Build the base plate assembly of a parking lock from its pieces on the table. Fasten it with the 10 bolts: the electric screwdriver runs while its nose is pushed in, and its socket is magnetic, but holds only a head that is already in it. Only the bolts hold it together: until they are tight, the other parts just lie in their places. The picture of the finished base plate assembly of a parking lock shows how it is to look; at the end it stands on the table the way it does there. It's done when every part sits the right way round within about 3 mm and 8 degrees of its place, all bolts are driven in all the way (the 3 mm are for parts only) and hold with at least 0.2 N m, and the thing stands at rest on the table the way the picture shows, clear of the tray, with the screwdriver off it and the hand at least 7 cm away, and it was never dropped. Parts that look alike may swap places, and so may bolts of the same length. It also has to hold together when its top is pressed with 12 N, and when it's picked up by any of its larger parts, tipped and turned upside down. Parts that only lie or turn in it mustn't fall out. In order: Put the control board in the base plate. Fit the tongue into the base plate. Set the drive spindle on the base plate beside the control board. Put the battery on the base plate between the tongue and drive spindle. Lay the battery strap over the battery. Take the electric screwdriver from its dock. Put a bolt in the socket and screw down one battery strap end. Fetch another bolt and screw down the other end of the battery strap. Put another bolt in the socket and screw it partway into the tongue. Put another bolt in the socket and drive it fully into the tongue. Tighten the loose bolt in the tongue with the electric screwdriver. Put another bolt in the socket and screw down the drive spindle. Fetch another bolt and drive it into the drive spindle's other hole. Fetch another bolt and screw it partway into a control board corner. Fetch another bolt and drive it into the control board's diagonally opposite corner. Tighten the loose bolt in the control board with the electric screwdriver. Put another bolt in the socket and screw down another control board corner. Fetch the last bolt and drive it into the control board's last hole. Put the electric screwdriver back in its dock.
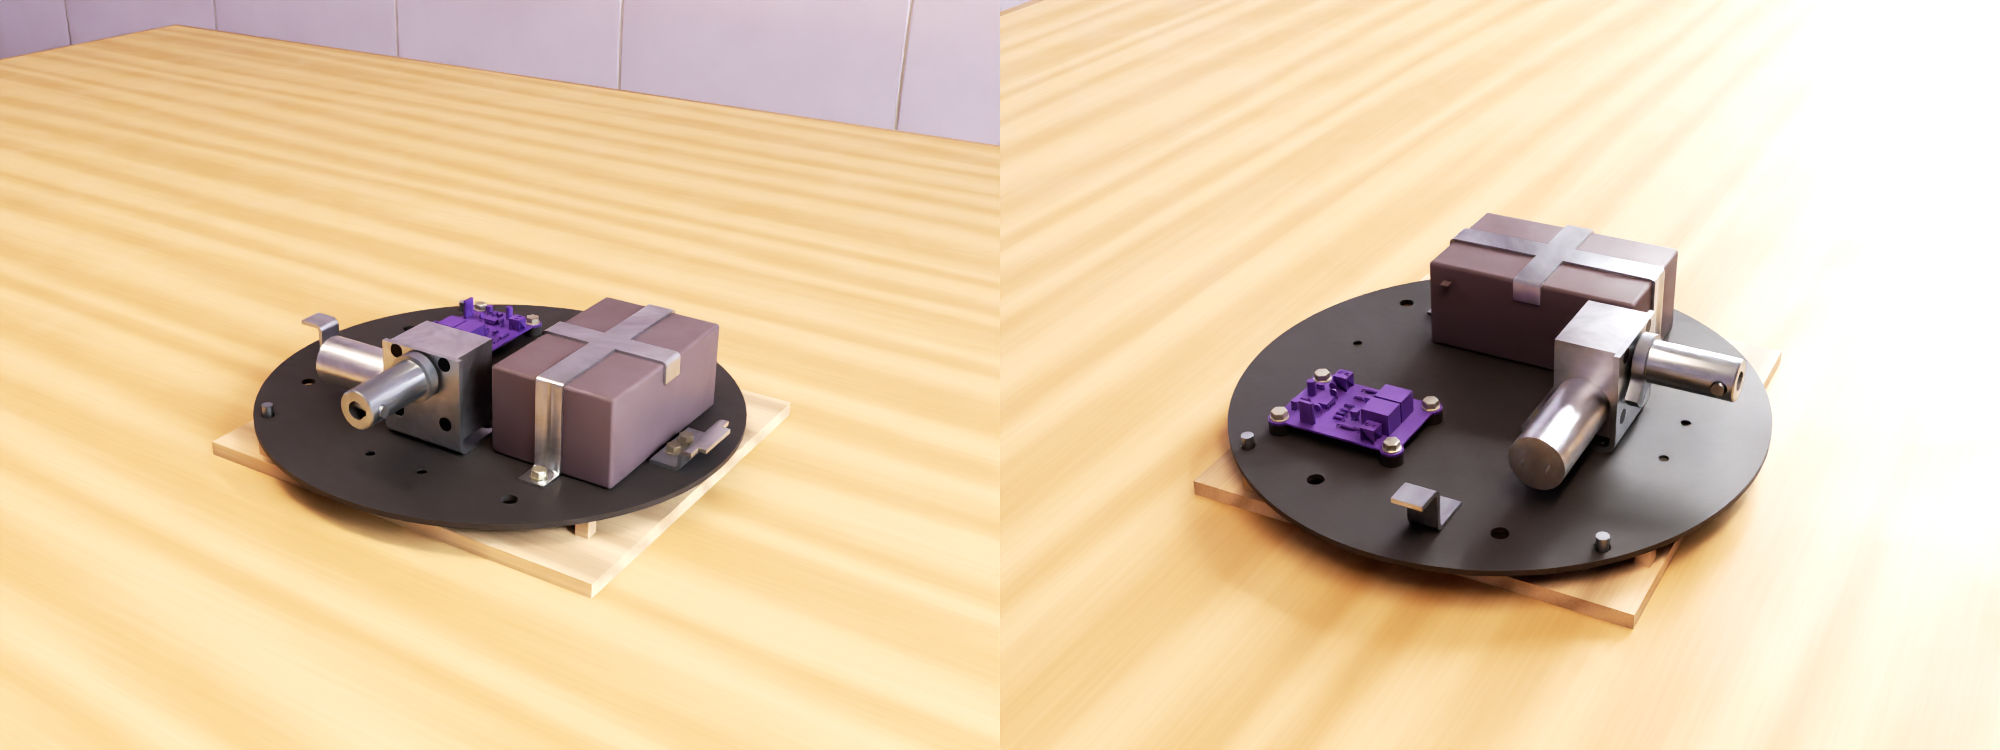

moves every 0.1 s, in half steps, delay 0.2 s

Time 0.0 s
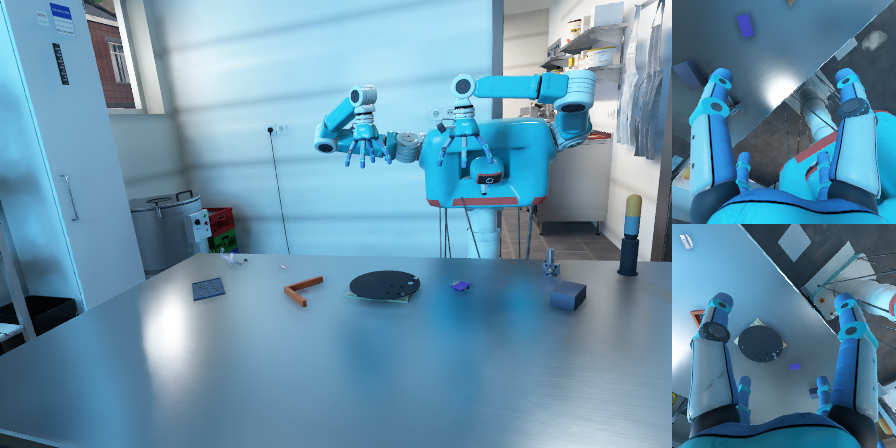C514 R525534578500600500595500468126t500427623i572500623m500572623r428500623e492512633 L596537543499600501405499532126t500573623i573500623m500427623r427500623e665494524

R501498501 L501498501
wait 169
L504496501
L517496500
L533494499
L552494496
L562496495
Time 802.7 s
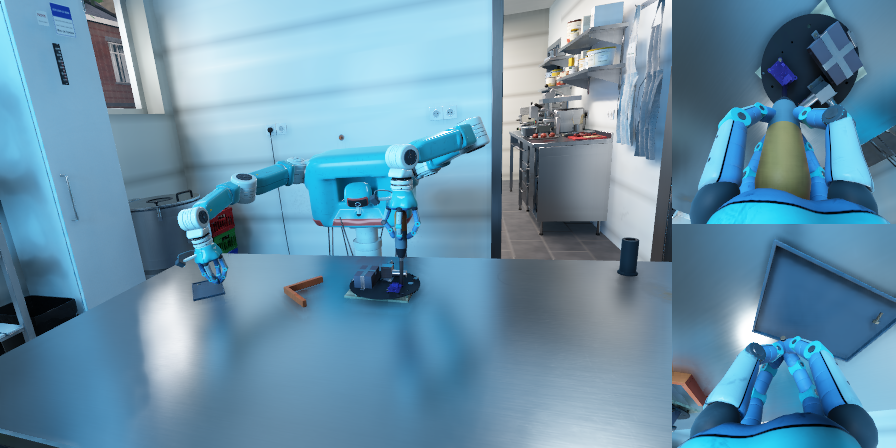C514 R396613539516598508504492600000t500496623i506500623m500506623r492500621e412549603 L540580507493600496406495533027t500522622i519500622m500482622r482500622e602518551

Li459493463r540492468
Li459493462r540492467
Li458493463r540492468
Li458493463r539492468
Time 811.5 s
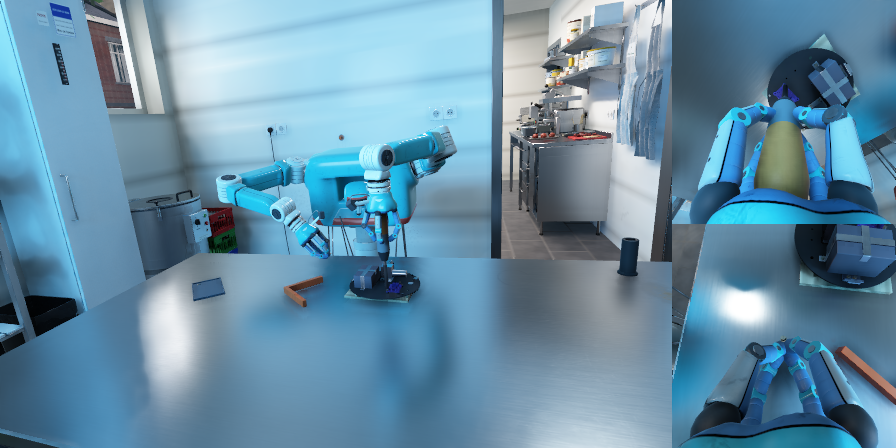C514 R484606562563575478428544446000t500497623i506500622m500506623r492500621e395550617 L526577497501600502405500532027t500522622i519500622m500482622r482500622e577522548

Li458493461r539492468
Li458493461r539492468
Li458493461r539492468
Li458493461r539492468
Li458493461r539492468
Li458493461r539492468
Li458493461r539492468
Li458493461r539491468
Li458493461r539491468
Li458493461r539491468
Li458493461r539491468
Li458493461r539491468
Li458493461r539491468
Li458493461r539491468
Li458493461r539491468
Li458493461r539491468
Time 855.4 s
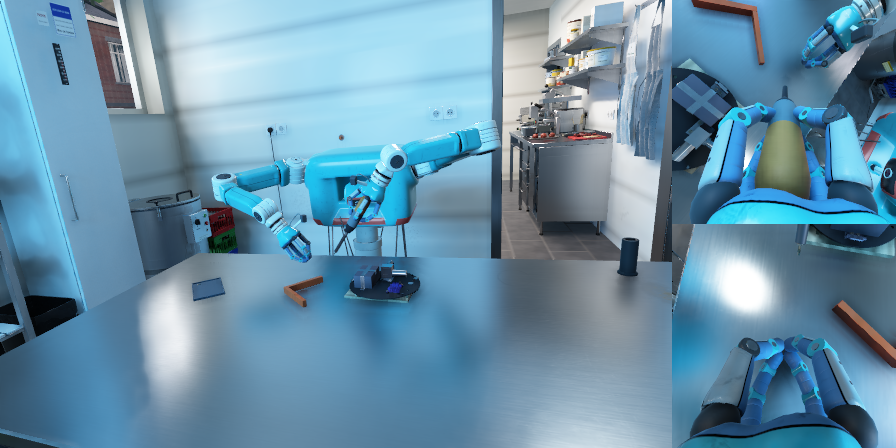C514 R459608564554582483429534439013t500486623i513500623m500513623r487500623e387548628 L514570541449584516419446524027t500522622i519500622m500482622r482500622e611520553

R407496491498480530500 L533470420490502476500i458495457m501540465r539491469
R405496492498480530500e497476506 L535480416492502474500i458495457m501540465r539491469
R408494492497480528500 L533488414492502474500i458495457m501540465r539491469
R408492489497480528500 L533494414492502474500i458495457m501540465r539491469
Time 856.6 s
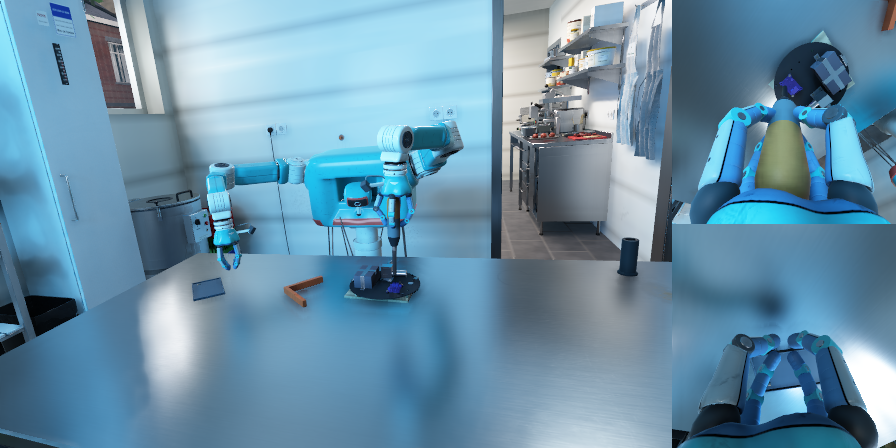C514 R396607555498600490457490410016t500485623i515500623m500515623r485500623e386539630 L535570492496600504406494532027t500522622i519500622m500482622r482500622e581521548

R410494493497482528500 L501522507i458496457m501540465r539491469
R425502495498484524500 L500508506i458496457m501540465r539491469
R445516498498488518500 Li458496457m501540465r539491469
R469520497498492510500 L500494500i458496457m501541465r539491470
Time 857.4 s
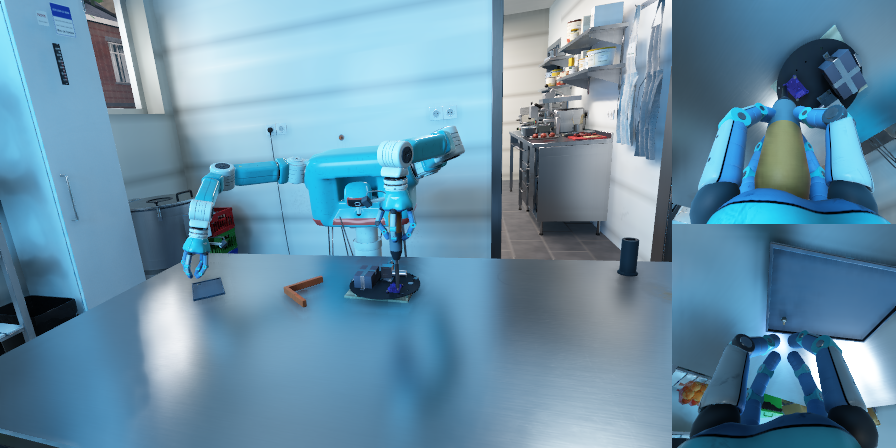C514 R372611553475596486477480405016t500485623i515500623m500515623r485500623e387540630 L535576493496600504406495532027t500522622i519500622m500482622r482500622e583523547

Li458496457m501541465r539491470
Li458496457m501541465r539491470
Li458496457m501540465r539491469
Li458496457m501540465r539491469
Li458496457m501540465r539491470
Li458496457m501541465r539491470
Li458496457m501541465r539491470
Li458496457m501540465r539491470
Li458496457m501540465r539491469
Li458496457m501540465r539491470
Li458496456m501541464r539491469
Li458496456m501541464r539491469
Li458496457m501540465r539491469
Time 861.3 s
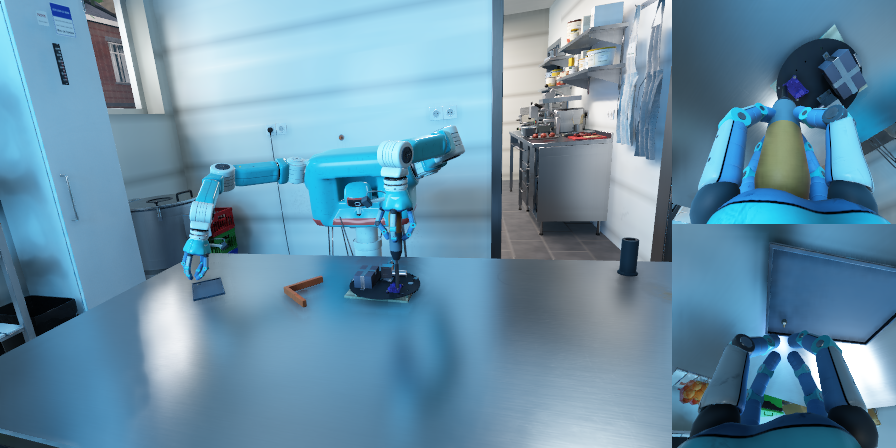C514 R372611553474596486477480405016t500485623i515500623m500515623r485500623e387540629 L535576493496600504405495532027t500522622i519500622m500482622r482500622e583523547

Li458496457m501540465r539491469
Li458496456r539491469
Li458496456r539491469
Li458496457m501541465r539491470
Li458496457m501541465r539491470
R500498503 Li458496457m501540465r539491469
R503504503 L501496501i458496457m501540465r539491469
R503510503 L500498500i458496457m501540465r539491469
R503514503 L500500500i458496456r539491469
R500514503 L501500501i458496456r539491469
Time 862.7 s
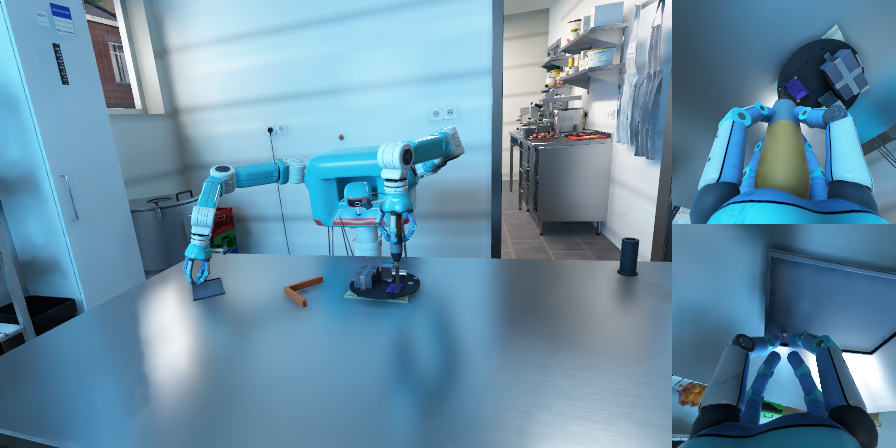C514 R372616553474596486477480405016t500485623i515500623m500515623r485500623e387543629 L535577493496600504405495532027t500522622i519500622m500482622r482500622e582524547

R501502501 L503500503i458496456m501540465r539491469
L503502503i458496457m501540465r539491469
Li458496457m501540465r539491469
L500502503i458496457m501540465r539491469
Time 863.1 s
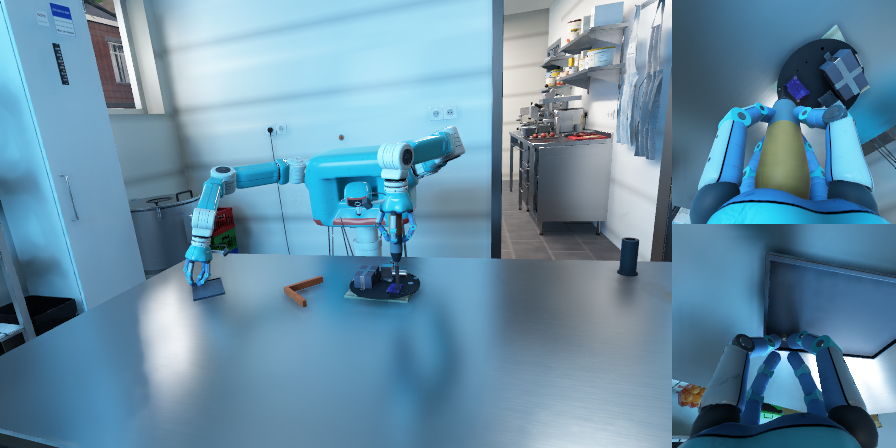C514 R372617553474596486477480405016t500486623i514500623m500515623r485500623e387543629 L535577493496600504406495532027t500522622i519500622m500482622r482500622e583524547

Li458496457m501540465r539491469
Li458496457m501540465r539491469
Li458496457m501540465r539491469
Li458496457m501540465r539491469
Li458496457m501540465r539491469
Rt500499501 L501498501i458496457m501540465r539491469
L501494501i458496457m501540465r539491469
Ri501500500 L501492501i458496457m501540465r539491469
L501488501i458496457m501540465r539491469
Rt500498501 Li458496457m501540465r539491469
Li458496457m501540465r539491469
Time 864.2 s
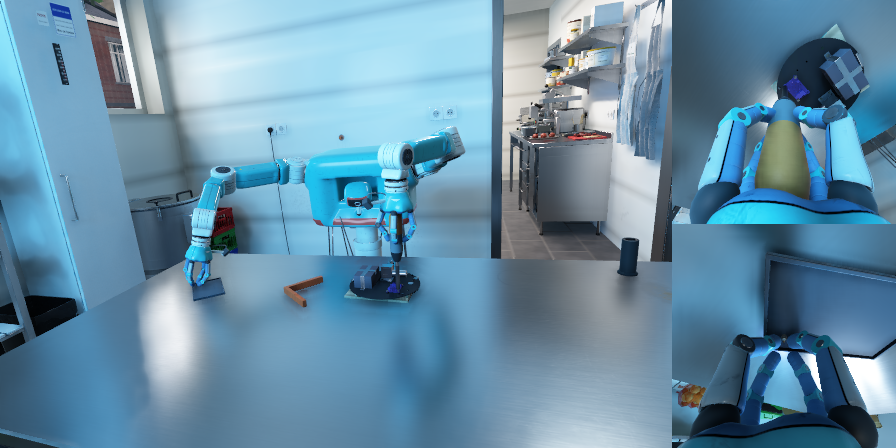C514 R372617553474596486477480405015t500486623i515500623m500515623r485500623e387543629 L535577493496600504405495532027t500522622i519500622m500482622r482500622e583523547

Li458496457m501540465r539491469
Li458496457m501540465r539491469
Li458496457m501540465r539491469
Li458496457m501540465r539491469
Li458496457m501540465r539491469
Li458496457m501540465r539491469
Rt500497501 Li458496457m501540465r539491469
Li458496457m501540465r539491469
Li458496457m501540465r539491469
Li458496457m501540465r539491469
Li458496457m501540465r539491469
Li458496457m501540465r539491469
Li458496457m501540465r539491469
Li458496457m501540465r539491469
Li458496457m501540465r539491469
Li458496457m501540465r539491469
Li458496457m501540465r539491469
Li458496457m501540465r539491469
Li458496457m501540465r539491469
Li458496457m501540465r539491469
Li458496457m501540465r539491469
Li458496457m501540465r539491469
Li458496457m501540465r539491469
Li458496457m501540465r539491469
Li458496457m501540465r539491469
Li458496457m501540465r539491469
Li458496457m501540465r539491469
Rt500497502 Li458496457m501540465r539491469
Li458496457m501540465r539491469
Li458496457m501540465r539491469
R500502503 Li458496457m501540465r539491469
Li458496457m501540465r539491469
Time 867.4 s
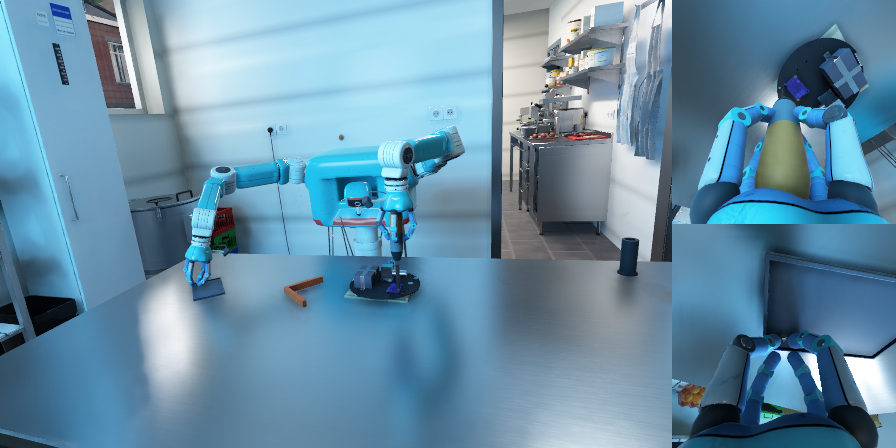C514 R372617553474596486477480405016t500485623i515500623m500515623r485500623e387543629 L535576493496600504406495532027t500522622i519500622m500482622r482500622e583523547

Rt500496501 Li458496457m501540465r539491469
Li458496457m501540465r539491469
Lt500472483i458496457m501540465r539491469
Li458496457m501540465r539491469
Li458496457m501540465r539491469
Li458496457m501540466r539491469
L500494503i458496457m501540466r539491469
Ri499500500 Li458496457m501540465r539491469
L499494501i458496457m501540465r539491469
L499496501i458496457m501540465r539491469
L500498503i458496457m501540466r539491469
L500500503i458496457m501540466r539491469
Li458496457m501540465r539491469
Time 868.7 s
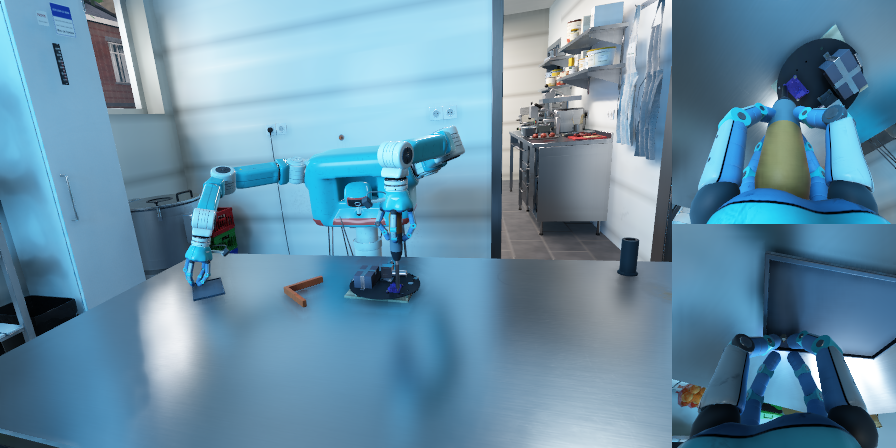C514 R372617553474596486477480405016t500485623i514500623m500515623r485500623e387543629 L535577493496600504406495532027t500522622i519500622m500482622r482500622e583523547

L499498501i458496457m501540465r539491469
Li458496457m501540465r539491469
Rt500496502 L501498501i458496457m501540466r539491469
L501500501i458496457m501540466r539491469
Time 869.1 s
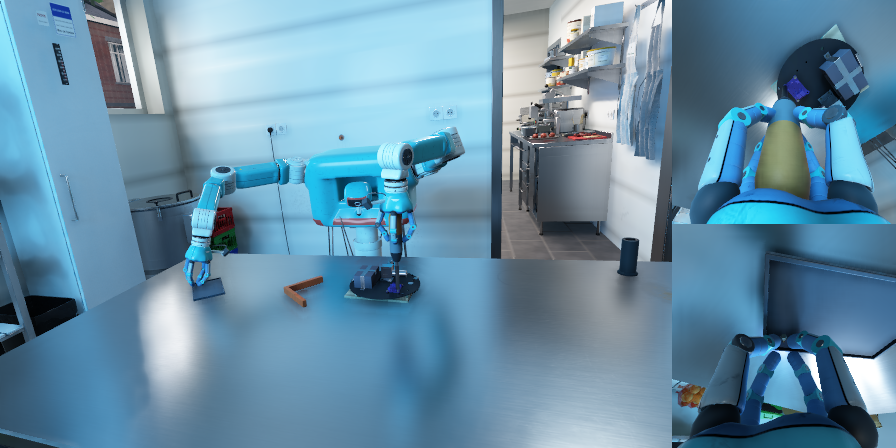C514 R372617553474596486477480405016t500485623i514500623m500515623r485500623e387543629 L535577493496600504405495532027t500522622i519500622m500482622r482500622e583524547

Li458496457m501540465r539491469
Li458496457m501540465r539491469
Li458496457m501540465r539491469
Li458496457m501540466r539491469
Li458496457m501540466r539491469
Li458496457m501540465r539491469
Li458496457m501540465r539491469
Li458496457m501540466r539491469
Li458496457m501540466r539491469
Li458496457m501540466r539491469
Li458496457m501540465r539491469
Li458496457m501540465r539491469
Li458496457m501540466r539491469
Li458496457m501540466r539491469
Li458496457m501540466r539491469
Li458496457m501540465r539491469
Li458496457m501540465r539491469
Li458496457m501540466r539491469
Li458496457m501540466r539491469
Li458496457m501540466r539491469
Li458496457m501540465r539491469
Li458496457m501540465r539491469
Li458496457m501540466r539491469
Li458496457m501540466r539491469
Li458496457m501540466r539491469
Li458496457m501540465r539491469
Li458496457m501540465r539491469
Li458496457m501540466r539491469
Li458496457m501540466r539491469
Li458496457m501540465r539491469
Li458496457m501540465r539491469
Rt500495502 Li458496457m501540466r539491469
Li458496457m501540466r539491469
Li458496457m501540465r539491469
Li458496457m501540465r539491469
Li458496457m501540465r539491469
Li458496457m501540466r539491469
Li458496457m501540466r539491469
Li458496457m501540465r539491469
Rt500498502i499500500m500498500r501500500 Li458496457m501540465r539491469
Rt500504501i495500500m500494500r505500500 Li458496457m501540465r539491469
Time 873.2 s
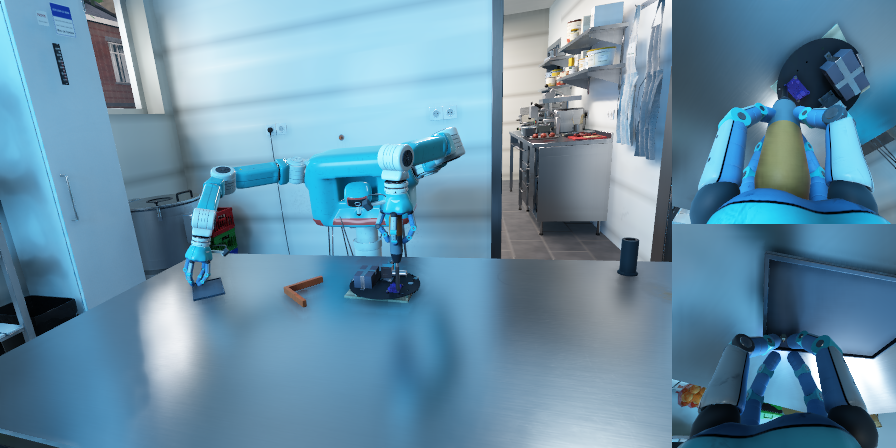C514 R372617553474596486477480405016t500485623i514500623m500515623r486500623e387543629 L535578493496600504405495532027t500522622i519500622m500482622r482500622e583524547

R501502504t500505500 Li458496457m501540466r539491469
R503502503t500506500i495500500m500494500r505500500 L499498501i458496457m501540466r539491469
R504502501t500505500i495500500m500494500r505500500 L500500500i458496457m501540465r539491469
Rt500505500i495500500m500494499r505500500 L501502501i458496457m501540465r539491469
R503500503t500505500i495500500m500494499r506500500 L500502503i458496457m501540466r539491469
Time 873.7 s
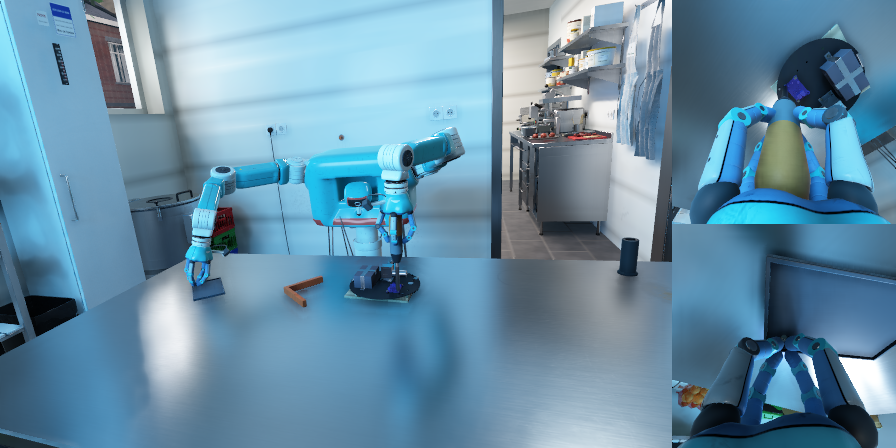C514 R372617553474596486477480405004t500492623i509500623m500509624r490500623e387543629 L535578493496600504405495532027t500522622i519500622m500482622r482500622e583524547

Rt500502499i497500499m500496498r504500498 L500506503i458496457m501540466r539491469
Rt500507496i490500494m500487493r512500493 L500508503i458496457m501540466r539491469
R500498503t500512493i482500489m500479488r519500488 Li458496457m501540466r539491469
R500492503t500515491i479500486m500476484r523500485 L500506503i458496457m501540466r539491469
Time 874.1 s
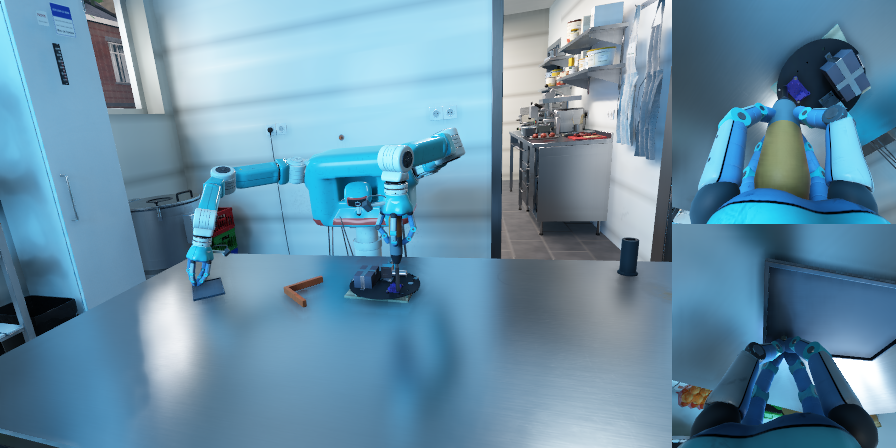C514 R373617553474596486477480405000t500494624i507500624m500507625r492500624e387543629 L535579493496600504406495532027t500522622i519500622m500482622r482500622e583525547

R500486500 Li458496457m501540466r539491469
R500480500 Li458496457m501540466r539491469
R500476500 Li458496457m501540466r539491469
R501474501 Lt500472482i458496457m501540466r539491469
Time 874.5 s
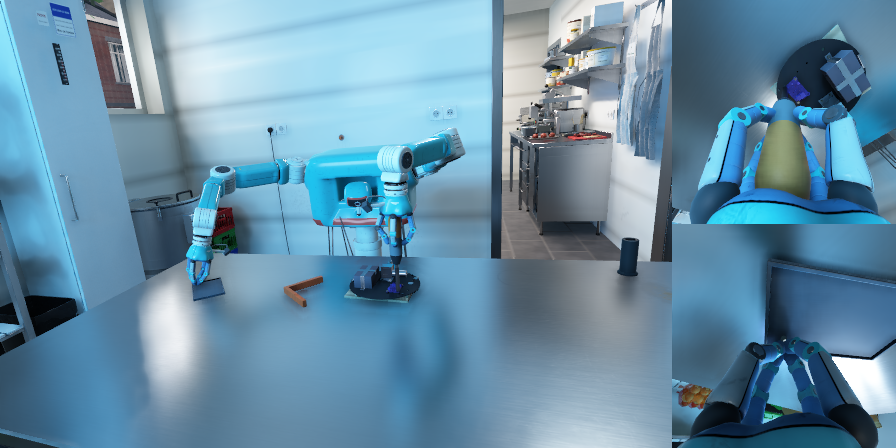C514 R373616553474596486477480405000t500496623i506500623m500506624r493500624e387542629 L534579493496600504406495532027t500522622i519500622m500482622r482500622e583525547

R503480503 Li458496457m501540466r539491469
R501490501 Li458496457m501540466r539491469
Li458496457m501540466r539491469
Li458496457m501540466r539491469
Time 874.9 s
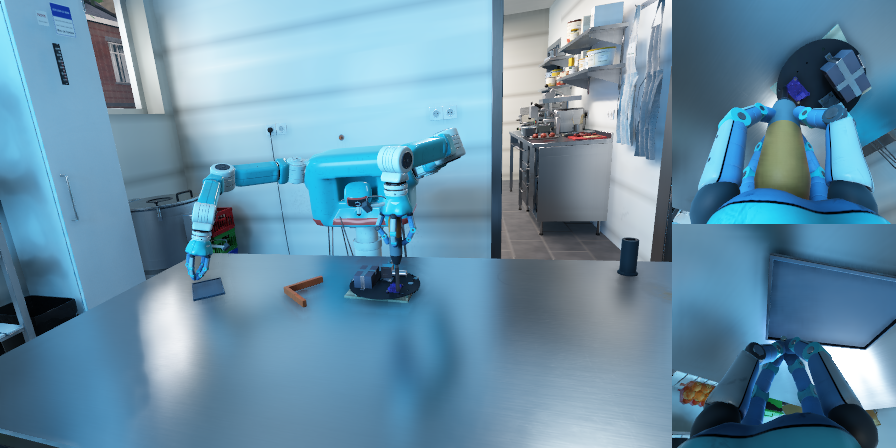C514 R373612554474596486477480405000t500496623i506500623m500506624r493500624e386540630 L534579493496600504405495532027t500522622i519500622m500482622r482500622e583525547

Li458496457m501540466r539491469
Li458496457m501540466r539491469
Li458496457m501540466r539491469
Li458496457m501540466r539491469
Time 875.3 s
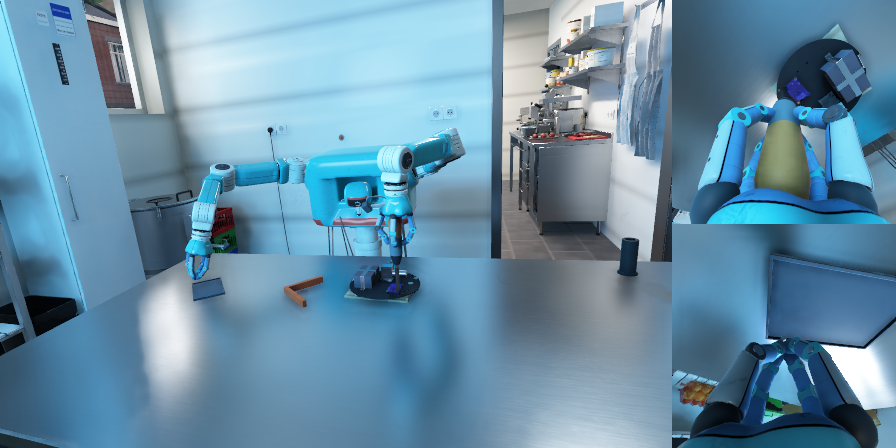C514 R373612554474596486477480405000t500496623i506500623m500506624r493500624e386540630 L534579493496600504405495532027t500522622i519500622m500482622r482500622e583525547

Li458496457m501540466r539491469
Li458496457m501540466r539491469
Li458496457m501540466r539491469
Li458496457m501540466r539491469
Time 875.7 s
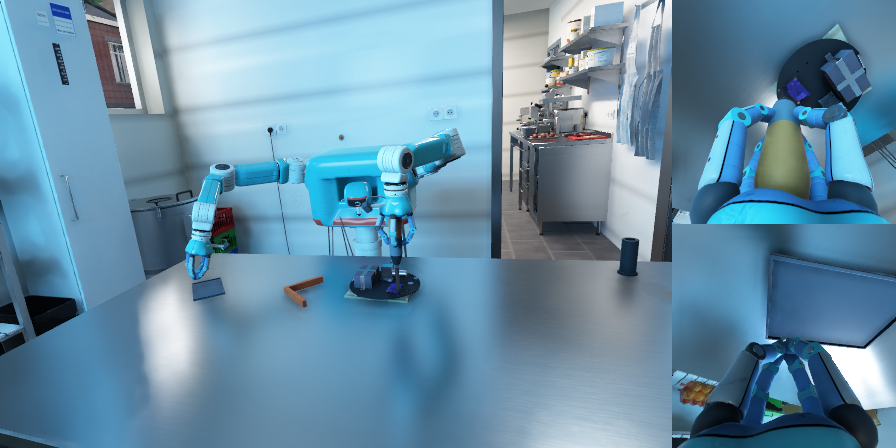C514 R373612554474596486477480405000t500496623i506500623m500506624r493500624e386540630 L534579493496600504405495532027t500522622i519500622m500482622r482500622e583525547

Li458496457m501540466r539491469
Li458496457m501540466r539491469
Li458496457m501540466r539491469
Li458496457m501540466r539491469
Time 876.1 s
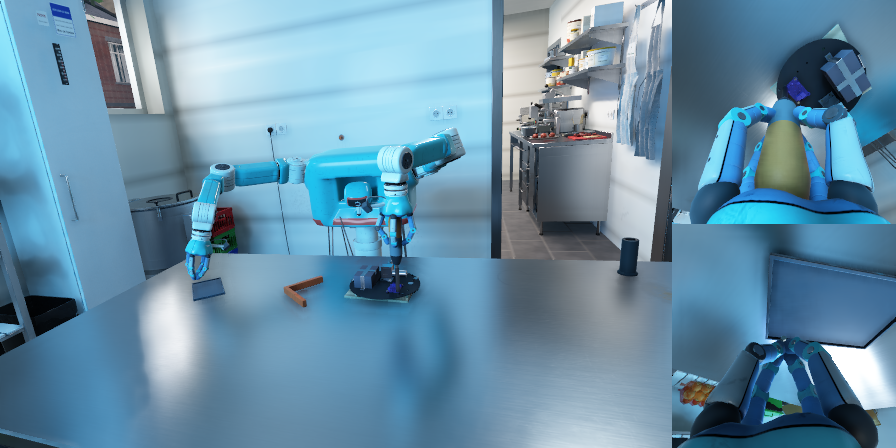C514 R373612554474596486477480405000t500496623i506500623m500506624r493500624e386540630 L534579493496600504405495532027t500522622i519500622m500482622r482500622e583525547

Li458496457m501540466r539491469
Li458496457m501540466r539491469
Li458496457m501540466r539491469
Li458496457m501540466r539491469
Li458496457m501540466r539491469
Li458496457m501540466r539491469
Li458496457m501540466r539491469
Li458496457m501540466r539491469
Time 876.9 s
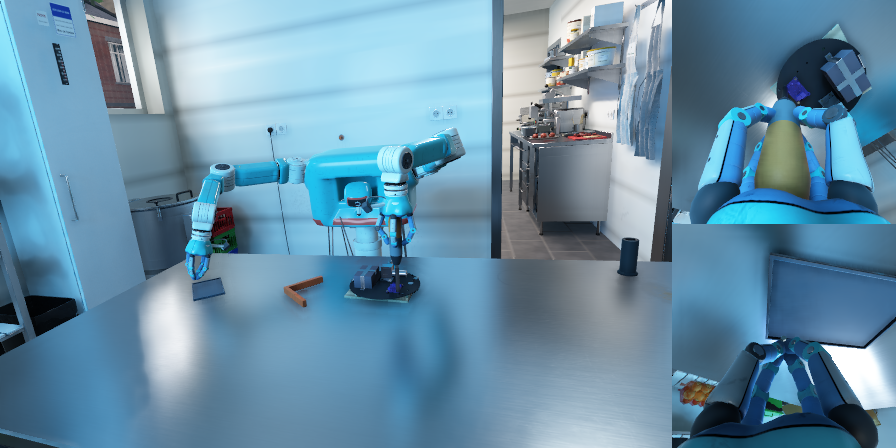C514 R373612554474596486477480405000t500496623i506500623m500506624r493500624e386540630 L534579493496600504406495532027t500522622i519500622m500482622r482500622e583525547

Li458496457m501540466r539491469
Li458496457m501540466r539491469
Li458496457m501540466r539491469
Li458496457m501540466r539491469
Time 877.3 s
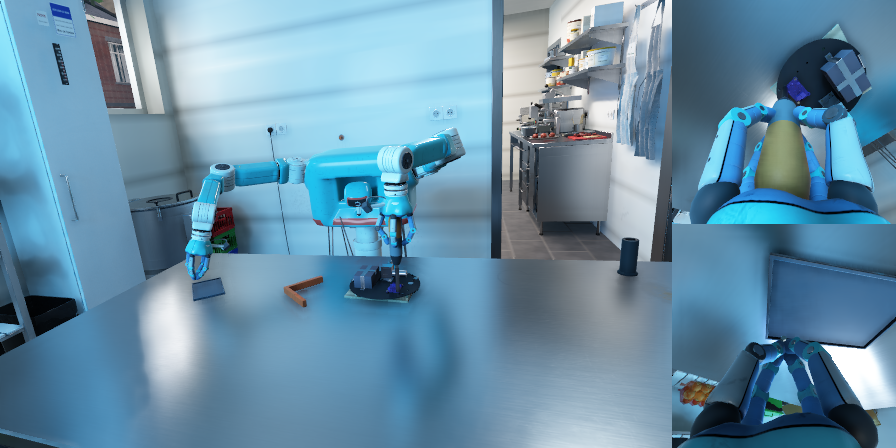C514 R373612554474596486477480405000t500496623i506500623m500506624r493500624e386540630 L534580493496600504406495532027t500522622i519500622m500482622r482500622e583525547

Li458496457m501540466r539491469
Li458496457m501540466r539491469
Li458496457m501540466r539491469
Li458496457m501540466r539491469
Li458496457m501540466r539491469
Li458496457m501540466r539491469
Li458496457m501540466r539491469
Li458496457m501540466r539491469
Li458496457m501540466r539491469
Li458496457m501540466r539491469
Li458496457m501540466r539491469
Li458496457m501540466r539492469
Li458496457m501540466r539492469
Li458496457m501540466r539492469
Li458496457m501540466r539492469
Li458496457m501540466r539492469
Li458496457m501540466r539492469
Li458496457m501540466r539492469
Li458496457m501540466r539492469
Li458496457m501540466r539492469
Li458496457m501540466r539492469
Li458496457m501540466r539492469
Li458496457m501540466r539492469
Li458496457m501540466r539492469
Li458496457m501540466r539492469
Li458496457m501540466r539492469
Li458496457m501540466r539492469
Li458496457m501540466r539492469
Li458496457m501540466r539492469
Li458496457m501540466r539492469
Li458496457m501540466r539492469
Li458496457m501540466r539492469
Li458496457m501540466r539492469
Li458496457m501540466r539492469
R511496503500502497500 Li458496457m501540466r539492469
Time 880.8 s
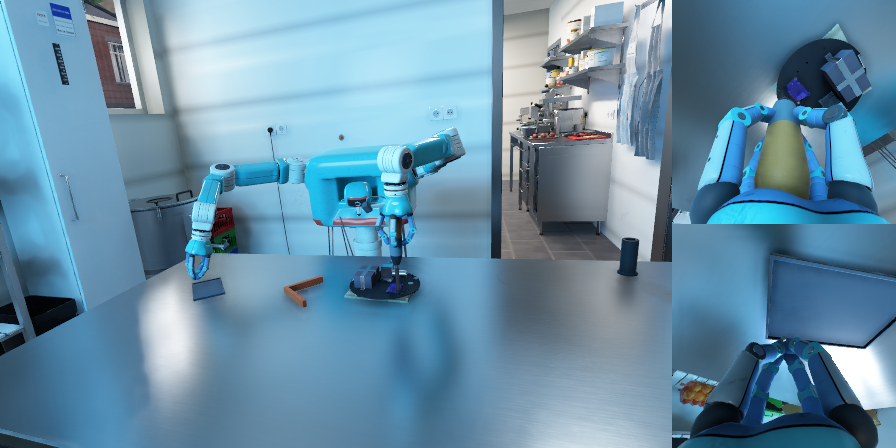C514 R373612554474596486477480405000t500496623i506500623m500506624r493500624e386540630 L534580493496600504406495532027t500522622i519500622m500482622r482500622e583525547

R525496503500504492500 Li458496457m501540466r539492469
R547494505500508486500 L501504501i458496457m501540466r539492469
R568492506502512482500 Li458496457m501540466r539492469
R582490507502516479500 Li458496457m501540466r539492469
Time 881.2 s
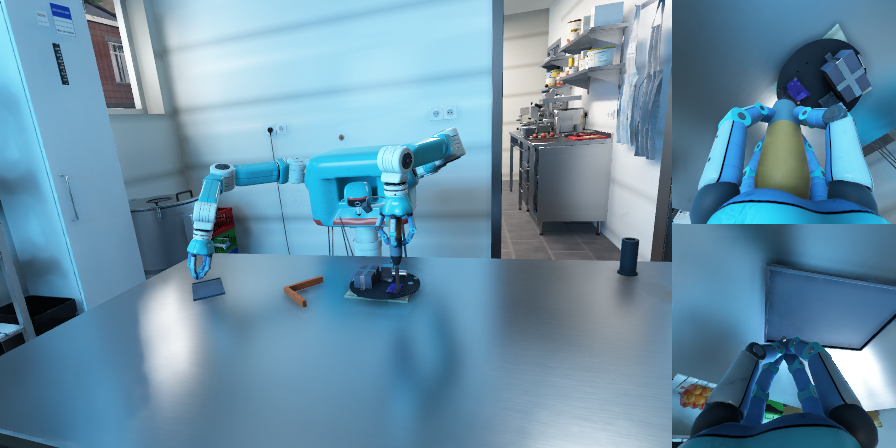C514 R377612554478597486474481405000t500496623i506500623m500506624r493500624e386540630 L534580493496600504405495532027t500522622i519500622m500482622r482500622e583525547

R589492505502518476500 Li458496457m501540466r539492469
R593494507502518473500 L501506501i458496457m501540466r539492469
R598492505503518472500 Li458496457m501540466r539492469
R598492505503518472500 Li458496457m501540466r539492469
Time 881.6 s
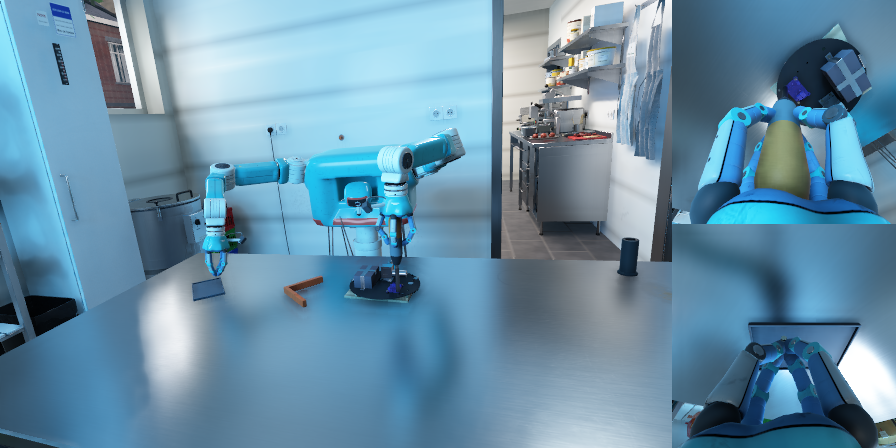C514 R396611555493599489460488409000t500496623i506500623m500506624r493500624e387540629 L534580493496600504405495532027t500522622i519500622m500482622r482500622e583525547

R595492505502518473500 Li458496457m501540466r539492469
R593494507502518473500 L500504503i458496457m501540466r539492469
R596494507502518473500e504504490 Li458496458m501540467r539492469
R596496507502518473500 Li458496458m501540467r539492469e500502500
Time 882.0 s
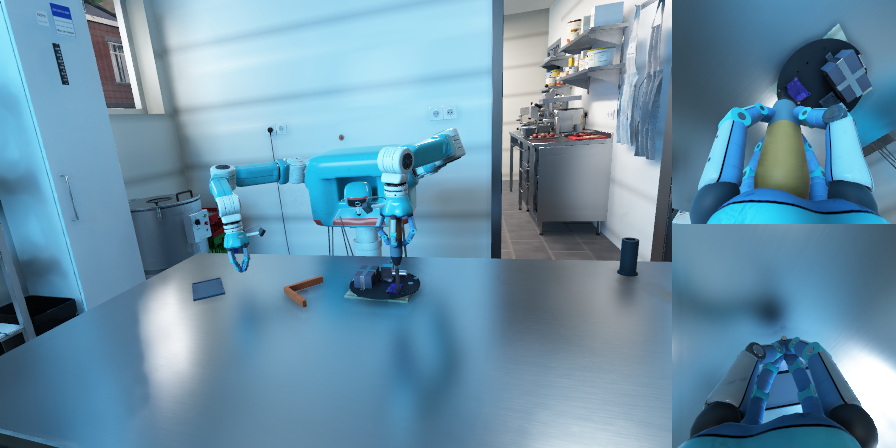C514 R420609557515598491445501417000t500496623i506500623m500506624r493500624e388542627 L534580493496600504405495532027t500522622i519500622m500482622r482500622e583525547

R595494508502518473500e506512492 Li458496458m501540466r539492469
R595490508502518473500 Li458496458m501540466r539492469
R596500512503518472500 L503508503i458496458m501540466r539492469
R595494508502518473500 Li458496458m501540467r539492469
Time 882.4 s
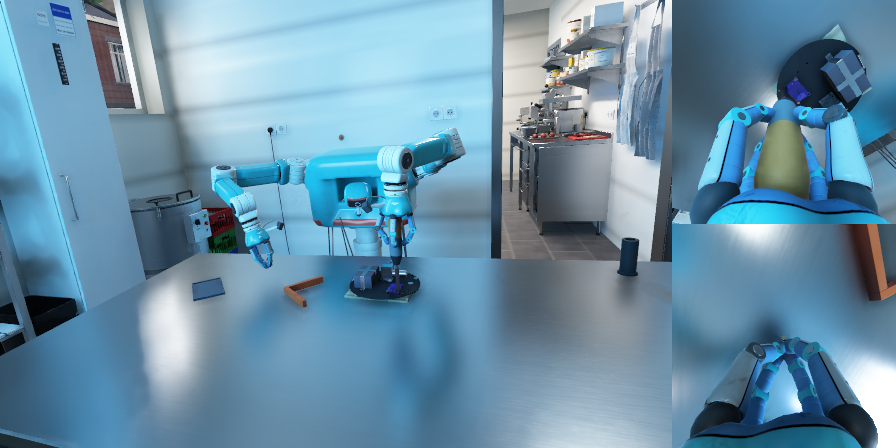C514 R439609558531595489436512424000t500496623i506500623m500506624r493500624e389544625 L534580493496600504405495532027t500522622i519500622m500482622r482500622e583525547

R595492511502518473500 Li458496458m501540467r539492469
R596492509502518473500 Li458496458m501540466r539492469
R595492508502518473500e513516482 L501504501i458496458m501540466r539492469
R588490507500518475500 Li458496458m501540466r539492469
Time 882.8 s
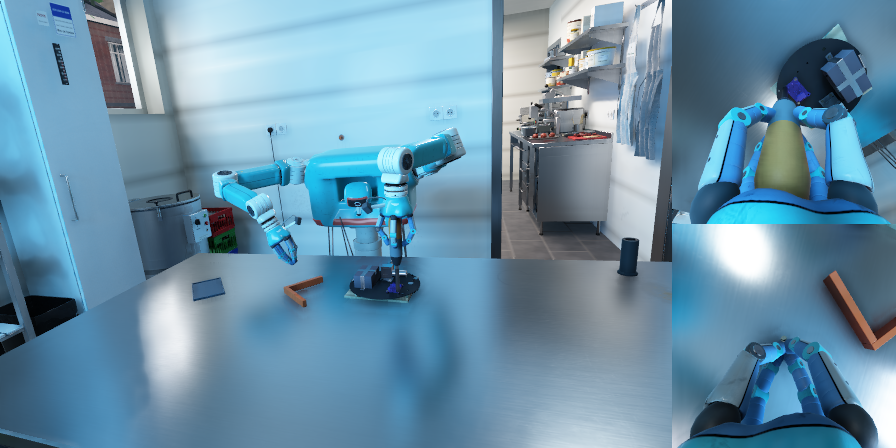C514 R460608560547587486430527434000t500496623i506500623m500506624r493500624e391548622 L534580493496600504405495532027t500522622i519500622m500482622r482500622e583525547

R579492506500516477500 L501504501i458496458m501540467r539492469
R562492506502512482500 L501504501i458496458m501540466r539492469
R544496505502508487500 Li458496458m501540466r539492469
R524496502 Li458496458m501538469r539492469
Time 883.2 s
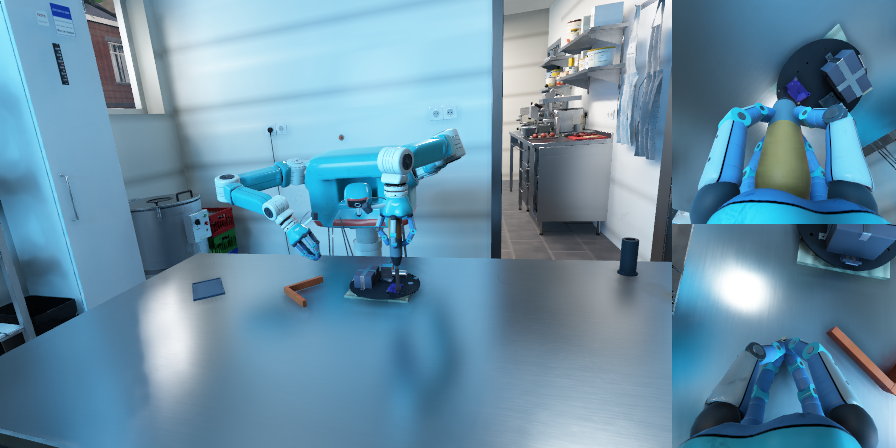C514 R481606561561577479428542444000t500496623i506500623m500506624r493500624e394551618 L534580493496600504405495532027t500522622i519500622m500482622r482500622e583525547

Li458496458m501538470r539492469
Li458496458m501539469r539492469
Li458496458m501540467r539492469
Li458496458m501540467r539492469
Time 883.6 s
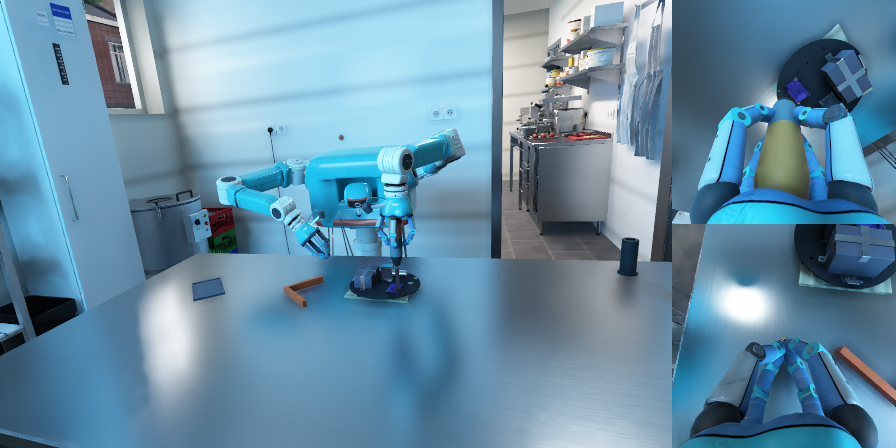C514 R484606561562575478428544446000t500496623i505500623m500506624r493500624e395552617 L534580493496600504405495532027t500522622i519500622m500482622r482500622e583525547

Li458496458m501539468r539492469
Li458496458m501539469r539492469
Li458496458m501539468r539492469
R501498501 Li458496458m501539468r539492469
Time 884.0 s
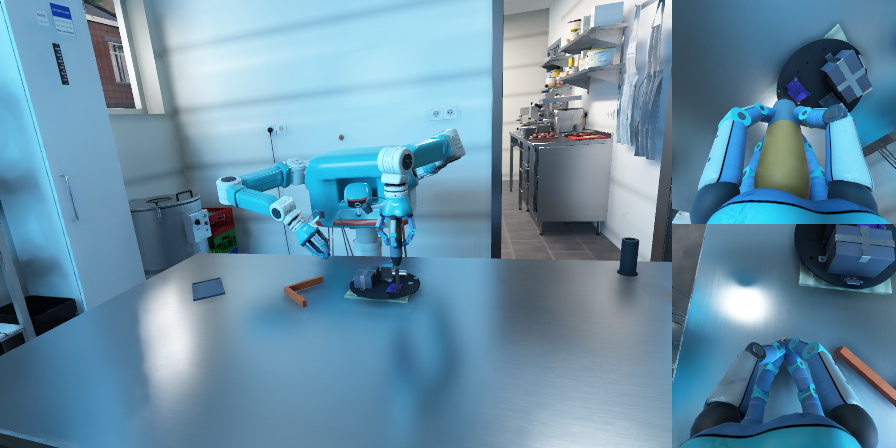C514 R484606561562575478428544446000t500496623i505500623m500506624r493500624e395552617 L534580493496600504405495532027t500522622i519500622m500482622r482500622e583525547

Li458496458m501539468r539492469
Li458496458m501539468r539492469
Li458496458m501539468r539492469
Li458496458m501539468r539492469
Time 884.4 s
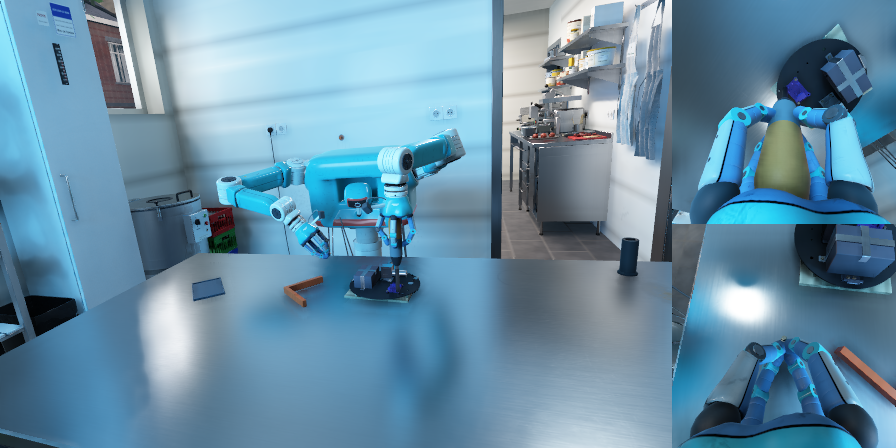C514 R484606561562575478428544446000t500496623i505500623m500506624r493500624e395552617 L534580493496600504405495532027t500522622i519500622m500482622r482500622e583525547

Li458496458m501539468r539492469
Li458496458m501539468r539492469
Li458496458m501539468r539492469
Li458496458m501539468r539492469
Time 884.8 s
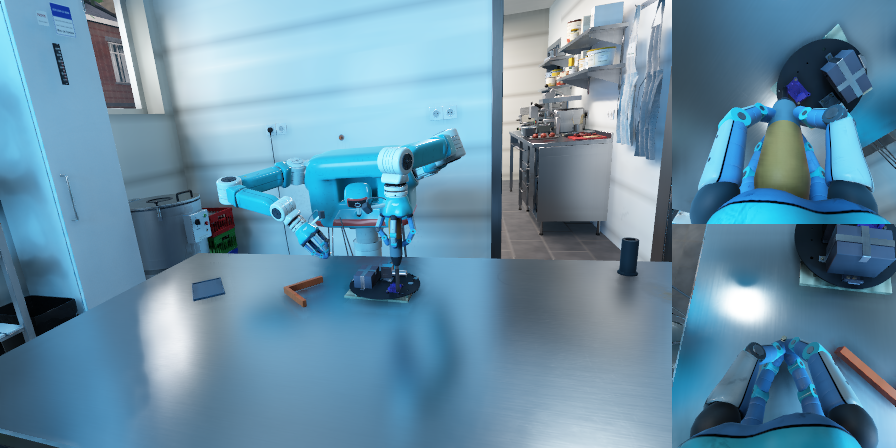C514 R484606561562575478428544446000t500496623i505500623m500506624r493500624e395552617 L534580493496600504406495532027t500522622i519500622m500482622r482500622e583525547

Li458496458m501539468r539492469
Li458496458m501539468r539492469
Li458496458m501539468r539492469
Li458496458m501539468r539492469
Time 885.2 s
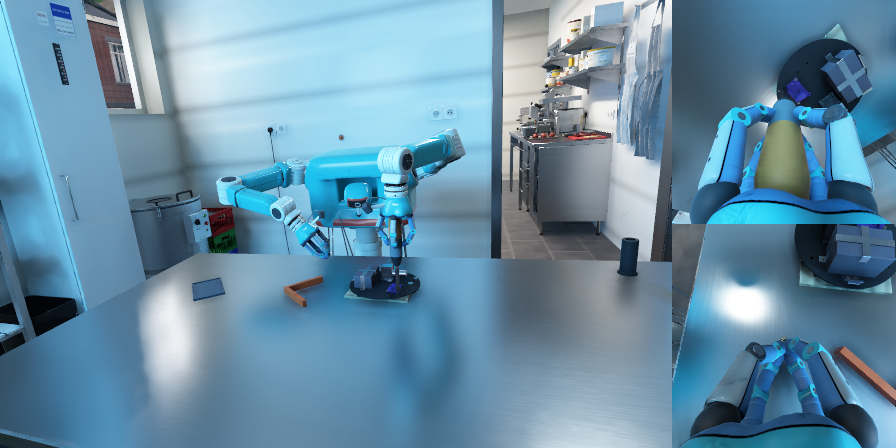C514 R484606561562575478428544446000t500496623i505500623m500506624r493500624e395552617 L534580493496600504405495532027t500522622i519500622m500482622r482500622e583525547

Li458496458m501539468r539492469
Li458496458m501539468r539492469
Li458496458m501539468r539492469
Li458496458m501539468r539492469
